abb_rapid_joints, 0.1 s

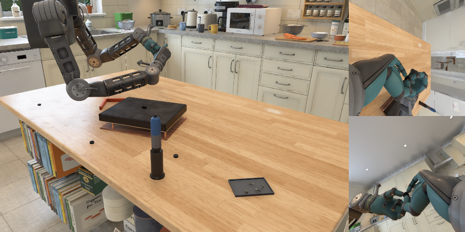R joints 9 9 -16 92 128 -46 -52, 524 2 258, 1 100 0, 71 0 71, 4, tips 18 34 106, 18 61 108, 7 45 64, -10 42 57. L joints 15 17 -21 113 58 -63 97, 519 -7 257, 0 -100 0, -71 0 70, 4, tips 18 -33 106, 18 -60 108, 6 -44 64, -11 -43 57. Torso joints 351. Base. Camera 341 -1560 521, 15 91 -38, 99 -17 -1
T_ROB_R: MoveAbsJ [9.2,8.6,-16.3,92.2,127.9,-46.0,-51.5], vmax, fine, tool0;
T_ROB_R: g_MoveTo 4.1;
T_ROB_R: Set_thumb [17.9,33.7,106.2];
T_ROB_R: Set_index [18.5,60.8,107.6];
T_ROB_R: Set_middle [6.7,44.8,64.3];
T_ROB_R: Set_ring [-9.9,42.4,57.3];
T_ROB_L: MoveAbsJ [15.3,17.3,-20.8,113.2,57.7,-62.9,97.0], vmax, fine, tool0;
T_ROB_L: g_MoveTo 4.5;
T_ROB_L: Set_thumb [17.6,-32.7,105.9];
T_ROB_L: Set_index [18.2,-60.2,107.7];
T_ROB_L: Set_middle [6.5,-44.3,64.2];
T_ROB_L: Set_ring [-10.6,-42.6,56.9];
Set_torso [351.3];
Set_base [0.0,0.0,0.0];

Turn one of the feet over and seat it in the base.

T_ROB_R: MoveAbsJ [9.2,8.5,-16.4,92.2,127.8,-45.9,-51.6], vmax, fine, tool0;
T_ROB_R: g_MoveTo 1.5;
T_ROB_R: Set_thumb [17.9,34.7,106.2];
T_ROB_R: Set_index [18.5,59.3,107.1];
T_ROB_R: Set_middle [6.7,44.3,64.7];
T_ROB_R: Set_ring [-9.9,42.1,57.5];
T_ROB_L: MoveAbsJ [15.4,17.3,-20.9,113.1,57.7,-62.9,97.1], vmax, fine, tool0;
T_ROB_L: g_MoveTo 0.0;
T_ROB_L: Set_thumb [18.2,-34.2,104.7];
T_ROB_L: Set_index [19.1,-55.5,105.4];
T_ROB_L: Set_middle [6.5,-44.3,64.6];
T_ROB_L: Set_ring [-10.6,-42.4,57.3];
Set_base [-0.1,-0.1,0.0];
